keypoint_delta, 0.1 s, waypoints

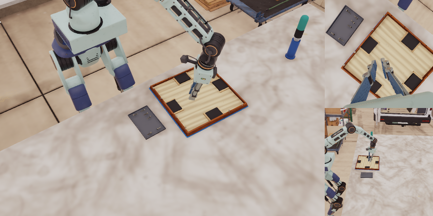R 114 1022 904, -20 98 7, 8 -5 100, 18. Base. Camera 1099, -1 78 63, 100 1 0

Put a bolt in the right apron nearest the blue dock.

R445528500429462450393459453 B500500500
